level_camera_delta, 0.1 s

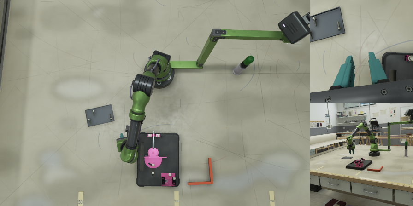R -135 1254 62, -16 90 41, 98 9 18, 32. Camera 1364, 1 98 18, 100 -1 0

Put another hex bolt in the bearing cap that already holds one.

R457512535520494497500
